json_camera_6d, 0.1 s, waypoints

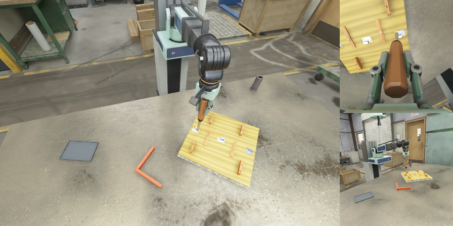R 135 -16 628, 1 65 76, -81 -44 38, 27. Base. Camera 670, -1 -64 -77
{"arm": {"position": [0.135, -0.016, 0.628], "rotation": [-0.581, 0.624, -0.522, -0.814, -0.438, 0.382], "gripper": 0.027}, "base": [0.000, 0.000, 0.000]}

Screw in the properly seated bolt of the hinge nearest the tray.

{"arm": {"position": [0.135, -0.012, 0.635], "rotation": [-0.581, 0.624, -0.522, -0.814, -0.438, 0.382], "gripper": 0.010}, "base": [0.000, 0.000, 0.000]}
